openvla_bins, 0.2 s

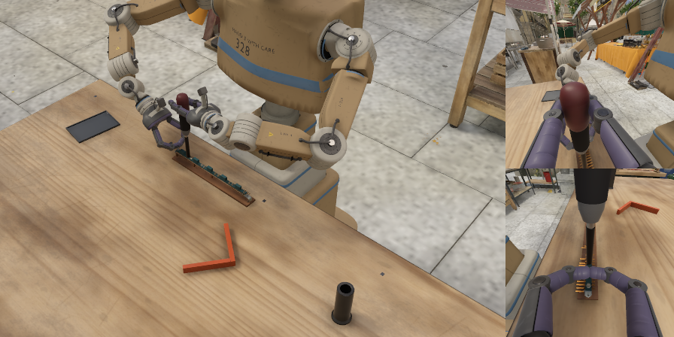R -213 -65 1752, 65 75 -10, -67 51 -54, 0, tips 0 -6 130, 0 5 130. L -188 -191 1649, -51 -44 74, 85 -36 38, 12, tips 0 -8 150, 0 -37 157. Base. Camera 1178, -1 -74 -67

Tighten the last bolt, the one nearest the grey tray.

128 128 128 128 128 128 0 128 128 128 128 128 128 136 129 119 137 121 136 0 128 128 128 128 128 129 128 128 128
